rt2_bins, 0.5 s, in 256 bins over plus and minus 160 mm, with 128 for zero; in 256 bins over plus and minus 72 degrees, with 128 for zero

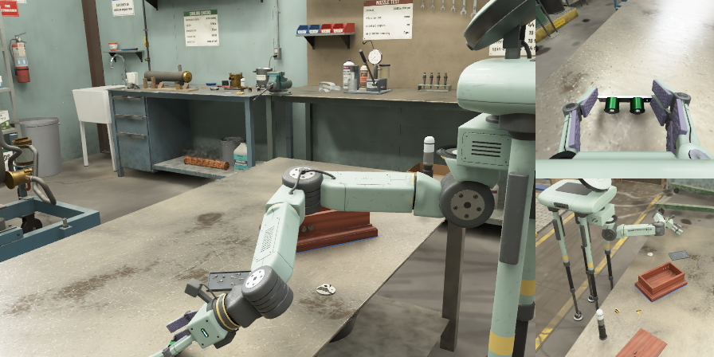R 624 547 796, 79 27 -55, 32 -95 0, 83. Base. Camera -36 1133 1359, 55 -79 -27, -82 -57 -3

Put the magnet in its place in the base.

0 131 101 133 116 164 124 98 128 128 128
